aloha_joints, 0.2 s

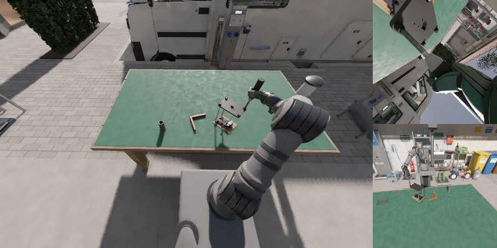R joints 38 35 0 95 -78 -59 -42, 608 -222 328, 95 -28 -13, 26 95 -15, 0, tips 30 52 87, 16 28 62, 5 28 61. Torso joints 597. Base. Head 1 55. Camera 11 160 799, 58 1 -82, 2 -100 0
[0.663, 0.608, 0.003, 1.660, -1.364, -1.029, -0.742, 0.00, 0.030, 0.052, 0.087, 0.016, 0.028, 0.062, 0.005, 0.028, 0.061, 0.597, 0.000, 0.000, 0.000, 0.019, 0.958]

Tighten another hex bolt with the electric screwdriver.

[0.666, 0.615, 0.005, 1.665, -1.354, -1.033, -0.756, 0.00, 0.028, 0.062, 0.080, 0.017, 0.039, 0.044, 0.005, 0.038, 0.046, 0.597, 0.000, 0.000, 0.000, 0.018, 0.959]
